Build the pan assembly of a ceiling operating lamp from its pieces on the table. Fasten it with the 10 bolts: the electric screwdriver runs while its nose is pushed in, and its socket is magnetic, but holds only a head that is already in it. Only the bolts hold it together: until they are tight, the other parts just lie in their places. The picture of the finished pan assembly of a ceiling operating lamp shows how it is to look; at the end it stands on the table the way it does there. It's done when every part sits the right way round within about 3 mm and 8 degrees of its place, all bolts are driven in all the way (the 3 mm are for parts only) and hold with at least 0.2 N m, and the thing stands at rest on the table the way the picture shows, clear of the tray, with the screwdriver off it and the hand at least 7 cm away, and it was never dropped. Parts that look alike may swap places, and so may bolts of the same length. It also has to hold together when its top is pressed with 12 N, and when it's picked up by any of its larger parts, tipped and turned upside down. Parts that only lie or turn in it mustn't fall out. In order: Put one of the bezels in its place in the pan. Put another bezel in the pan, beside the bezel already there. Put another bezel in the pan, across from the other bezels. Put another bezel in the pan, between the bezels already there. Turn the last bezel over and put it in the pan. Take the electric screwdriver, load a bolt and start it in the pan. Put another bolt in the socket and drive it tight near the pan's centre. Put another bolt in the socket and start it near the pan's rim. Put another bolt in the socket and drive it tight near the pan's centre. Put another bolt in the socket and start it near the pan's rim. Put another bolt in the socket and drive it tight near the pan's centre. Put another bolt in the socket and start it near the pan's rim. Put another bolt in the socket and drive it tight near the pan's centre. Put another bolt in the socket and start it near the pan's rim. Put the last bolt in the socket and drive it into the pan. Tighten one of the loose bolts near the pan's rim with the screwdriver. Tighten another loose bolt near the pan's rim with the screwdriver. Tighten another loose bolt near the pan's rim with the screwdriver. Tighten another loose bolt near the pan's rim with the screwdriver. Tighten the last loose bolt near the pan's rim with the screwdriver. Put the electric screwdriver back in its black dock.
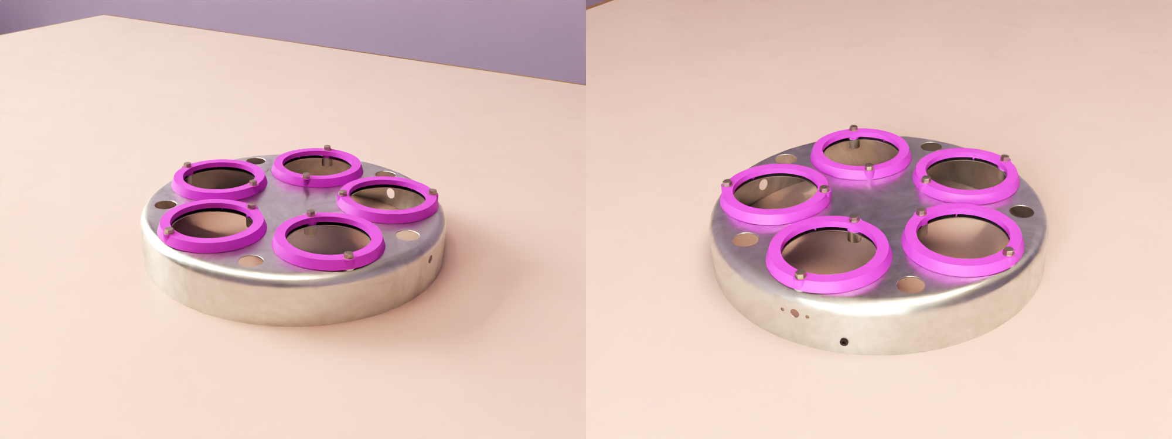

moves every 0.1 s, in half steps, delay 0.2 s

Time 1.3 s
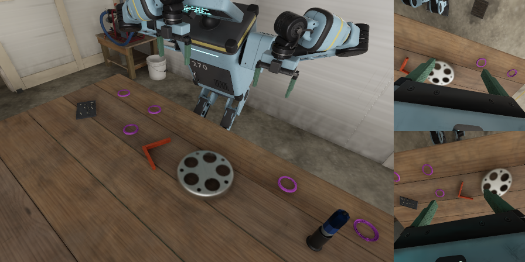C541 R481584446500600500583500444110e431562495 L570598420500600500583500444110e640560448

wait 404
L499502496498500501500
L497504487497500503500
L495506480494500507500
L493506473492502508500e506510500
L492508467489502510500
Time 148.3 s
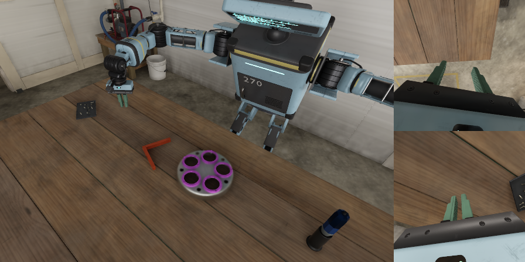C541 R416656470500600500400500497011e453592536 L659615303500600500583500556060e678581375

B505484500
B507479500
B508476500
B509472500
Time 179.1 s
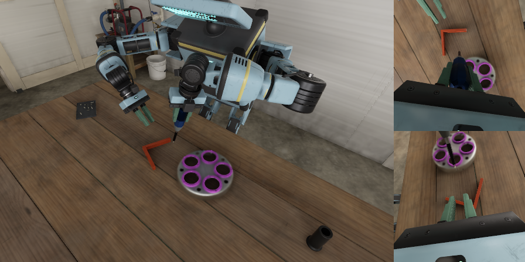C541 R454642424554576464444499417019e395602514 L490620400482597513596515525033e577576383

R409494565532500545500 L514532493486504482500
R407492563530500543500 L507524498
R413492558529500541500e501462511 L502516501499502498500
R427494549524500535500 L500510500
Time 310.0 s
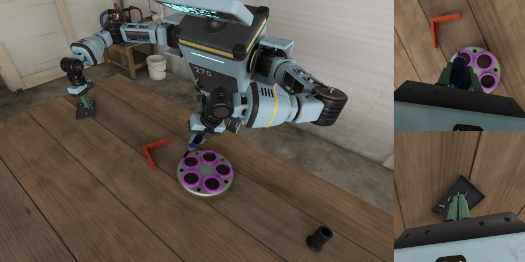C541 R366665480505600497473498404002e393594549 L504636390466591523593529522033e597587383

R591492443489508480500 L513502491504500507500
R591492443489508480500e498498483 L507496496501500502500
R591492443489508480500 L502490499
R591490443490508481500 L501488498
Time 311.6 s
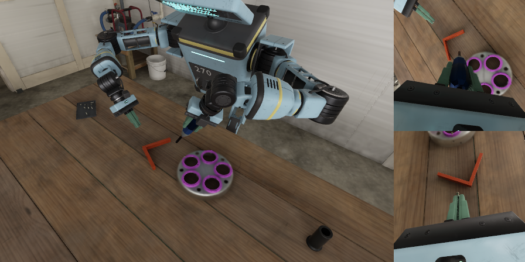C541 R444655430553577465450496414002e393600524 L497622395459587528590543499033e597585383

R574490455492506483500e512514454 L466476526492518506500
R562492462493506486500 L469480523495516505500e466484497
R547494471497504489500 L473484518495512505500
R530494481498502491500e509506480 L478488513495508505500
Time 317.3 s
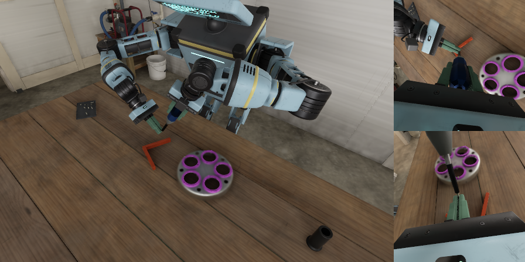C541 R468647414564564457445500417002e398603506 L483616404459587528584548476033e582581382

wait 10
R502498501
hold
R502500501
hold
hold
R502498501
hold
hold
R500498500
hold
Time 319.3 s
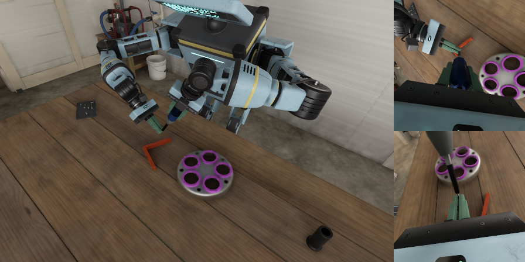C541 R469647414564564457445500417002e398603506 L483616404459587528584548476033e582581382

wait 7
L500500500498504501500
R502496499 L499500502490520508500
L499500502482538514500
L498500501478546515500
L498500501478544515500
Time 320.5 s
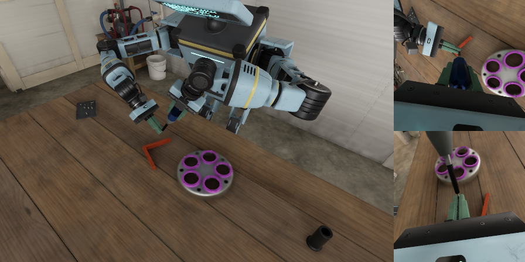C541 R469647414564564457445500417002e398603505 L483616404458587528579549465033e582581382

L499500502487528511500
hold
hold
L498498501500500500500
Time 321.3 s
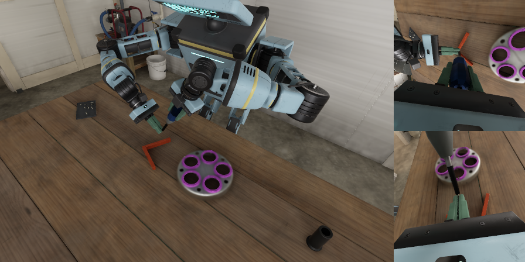C541 R469647414564564457445500417001e398603505 L483616404458587527563549440033e581583381

hold
hold
hold
hold
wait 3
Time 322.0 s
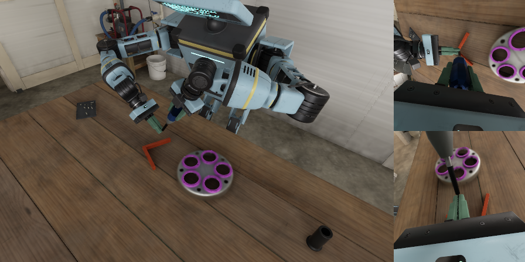C541 R469647414564564457445500417001e398603505 L483616404458587528563549440033e581583381

hold
hold
hold
hold
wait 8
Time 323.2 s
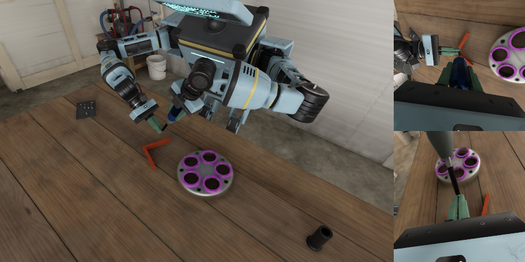C541 R469647414564564457445500417001e398603505 L483616404458587528563549440033e581583381

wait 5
R500502500500500500514
R500502500500500500509
R500500500
hold
L502498501
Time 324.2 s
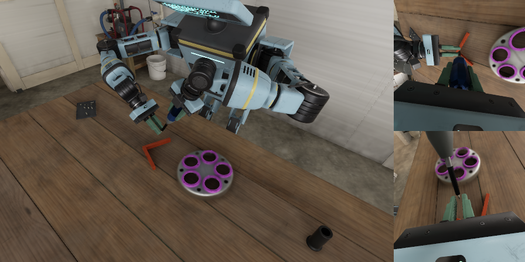C541 R469647414564564457445500417010e398603505 L483616404458587528563550440033e581583381

R495496503 L505496497
R490492508 L508492494501496496500
R478488513507506498500 L517492490501488490500
R466488520514512495500 L527496484501476482500
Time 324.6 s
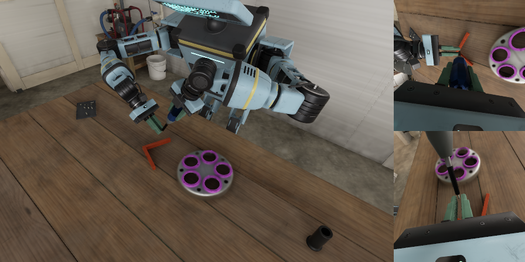C541 R469647414564564457445500417010e398603506 L484616404458587528563550440033e582583381

R453490529524522494500 L540504475501464473500
R441496534536532491500e486470540 L548510467501452465500
R430504540547542487500 L553518462498442460500
R423512542554552485500 L555524463496434460500
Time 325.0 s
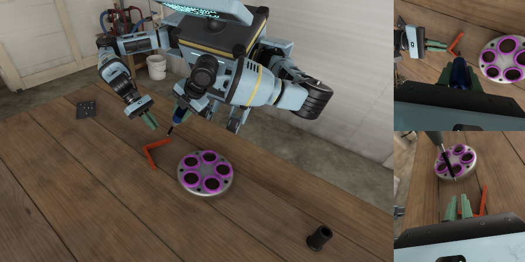C541 R462644418562566458437510423010e396600512 L489616401466592522578540453033e583580382

R420516545555558486500 L552528466493436465500e501476504
R420516545555562487500 L547530469490444468500
R420516545554566489500 L538528475490456477500
R419520547554568489500 L527530482492470483500
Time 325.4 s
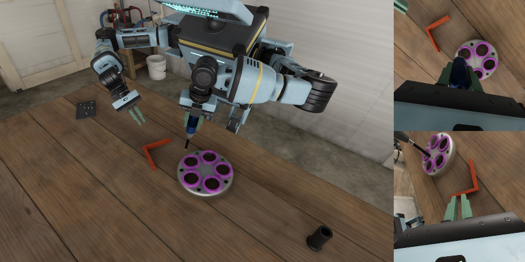C541 R446646428555575463418541461010e393594521 L501621393487599508599513494033e584575383

R418514545550568490500 L515522491494482492500
R416514546548570492500 L505518497497492497500
R416514546547574496500 L502514499501498498500
R418516545544574497500e500480523 L501508498
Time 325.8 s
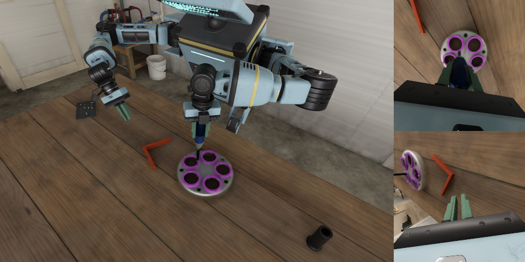C541 R428650437545584469418552523010e392589529 L507627389499600499598501519033e584574383

R419516543542576497500 L500502500
R419516543538576497500
R420516545537578501500
R418514545534580503500
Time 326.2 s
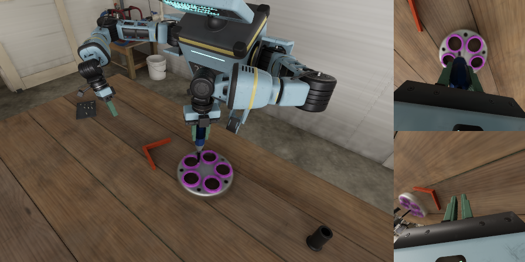C541 R410653447533592477449538577010e392586535 L507630388500600499598500520033e584575383

R418514547532580504500
R419516547530580506500e501490513
R420514545525582509500
R420514545522582510500
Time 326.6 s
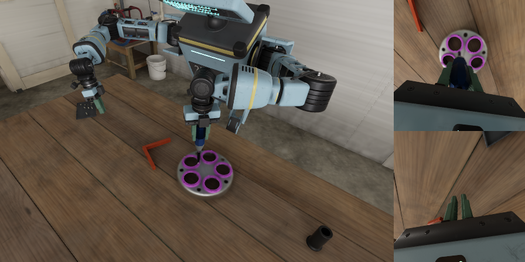C541 R392657457521597485503514599010e392585539 L507630388500600500598500519033e584575383

R420514545520580509500
R425518542518576511500
R439524536513564512500e499498496
R454528527510550509500
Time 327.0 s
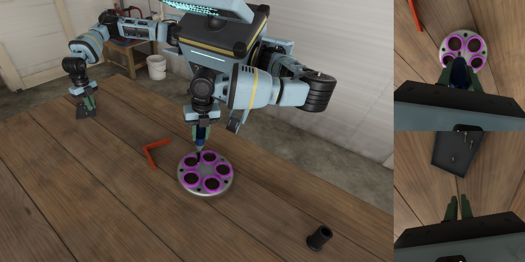C541 R374660467508599494560500580010e393584541 L507630388500600500598500519033e584575383

R469532517504532507500
R481538510503520505500e499524496
R490536506
R498530501
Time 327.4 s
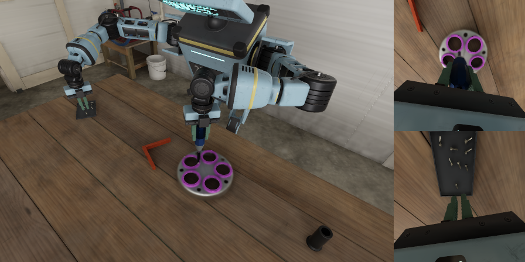C541 R364666474500600499586500552010e393585540 L507630388500600500598500519033e584575383

R501520498
R500512500
R500506500
hold
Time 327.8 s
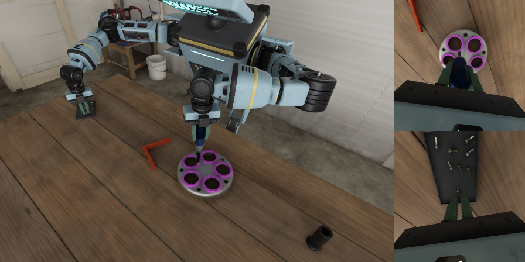C541 R362672474499600500588500548010e392589539 L507630388500600500598500519033e584575383

hold
hold
hold
hold
hold
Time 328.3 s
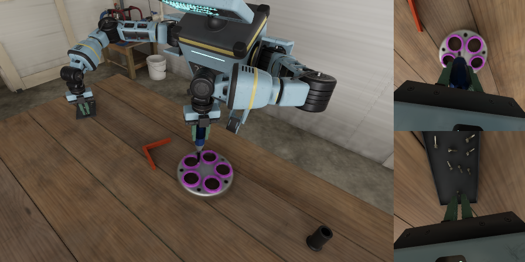C541 R362673474499600500587501548010e392589538 L507630388500600500598500519033e584575383

hold
hold
hold
hold
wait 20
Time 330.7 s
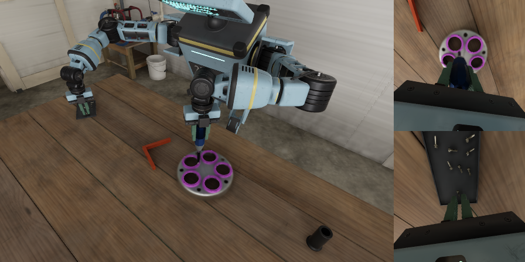C541 R362673474499600500587501548010e392589538 L507630388500600500598500519033e584575383

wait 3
R500504500 L500500500
R500510500 L498502499
R500512500 L498504499
R499510502 L498504499
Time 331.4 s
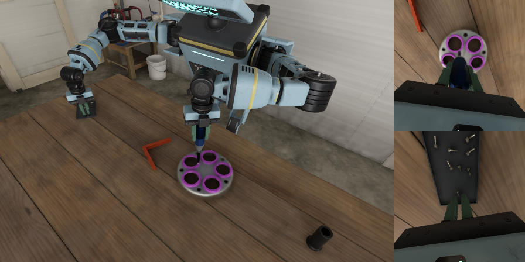C541 R362674474499600500587501548010e392589538 L507630388500600500598500519033e584575383

R502508501 L500504500
R502506501 L500504500
hold
L500500500
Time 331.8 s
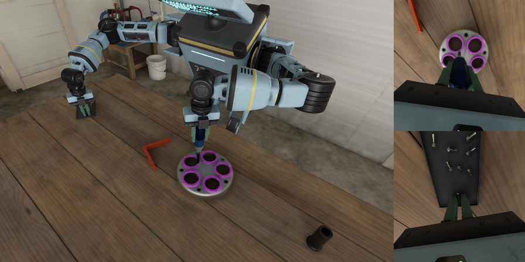C541 R362676474499600500588501548010e392590538 L507631388500600500598500519033e584576383

hold
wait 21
R500502500500500500490 L500500500
L500502500
L500506500
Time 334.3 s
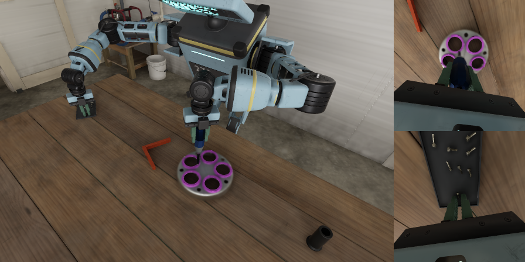C541 R362676474499600500588501548010e392590538 L507632388500600500598500519033e584576382

L500506500
L500504500
hold
hold
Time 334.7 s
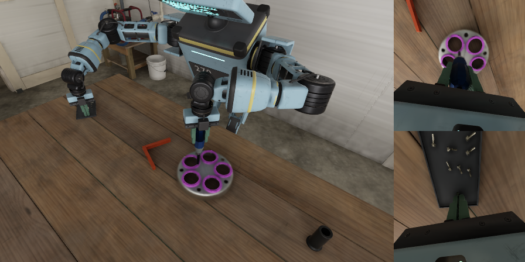C541 R362676474499600500587501548002e392590538 L507633388500600500598500519033e584577382

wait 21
L498500499
L498496499
L498494499
hold
L500498500
L500504500
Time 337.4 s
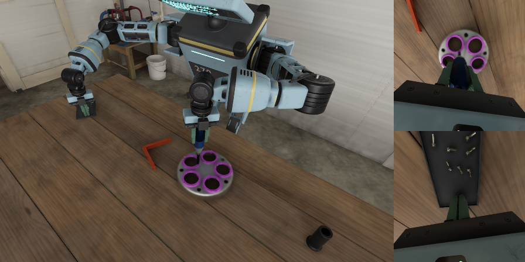C541 R362676474499600500587501548002e392590538 L507633388500600500598500519033e583577382

hold
hold
hold
hold
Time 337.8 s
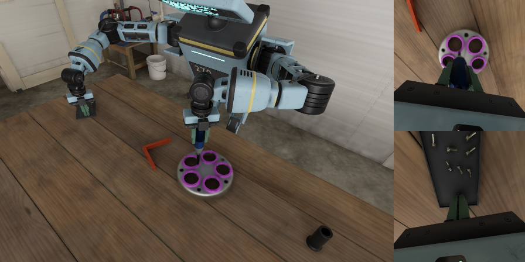C541 R362676474499600500588501548002e392590538 L507633388500600500598500519033e584577382

hold
hold
hold
hold
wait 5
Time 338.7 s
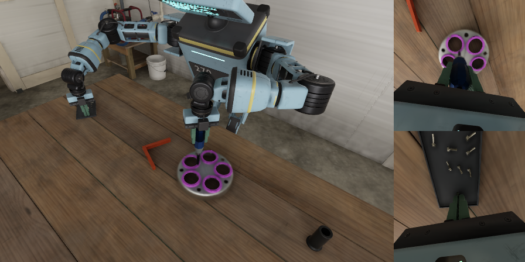C541 R362676474499600500588501548002e392590538 L507633388500600499598500519033e584577382

hold
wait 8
R500500500 L500502500
R500494500 L500504500
R501482498500498500500 L500508500
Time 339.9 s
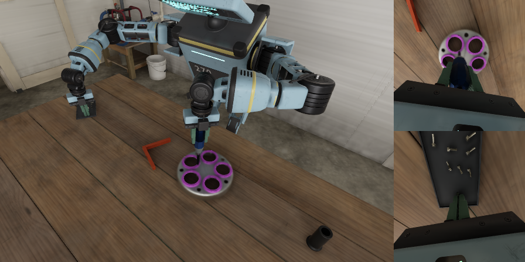C541 R362676474499600500588501548002e392590538 L507633388500600499598500519033e584577382

R505470497499494498500 L500508500
R512464493499488498500 L500508500
R524460486497474495500
R541462478494460492500
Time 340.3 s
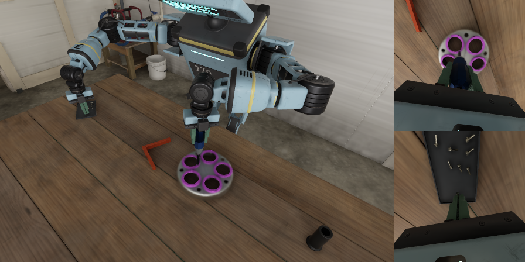C541 R363671474500600499586500551002e392589539 L507634388500600499598500519033e584577382

R558472468490444489500
R571480459484430490500 L500508500
R580488455480422489500e500496494
R582490453478418490500
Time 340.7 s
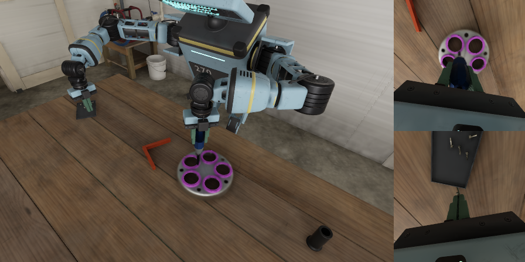C541 R373664468507600495563500578002e392587541 L507634388500600499598500519033e583577382

R585490452475418491500
R587492452473418493500
R585492452470418496500
R585490450468418498500
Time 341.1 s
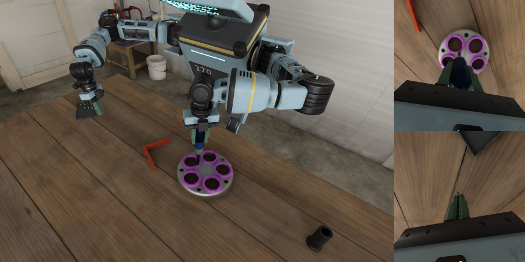C541 R392662458519597486507513599002e392587539 L507634388500600499598500519033e583577382

R585490452465420499500e500508477
R585492452461422500500
R585490452458422502500
R584490454458424503500 L500508500
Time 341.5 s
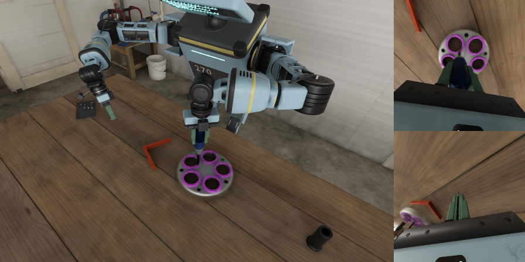C541 R410659447531592478451536579002e392589534 L507634388500600499598500519033e583577382

R583490451453426504500e502516469
R583490451451426506500
R583490451450428510500
R583490451447432511500 L500506500
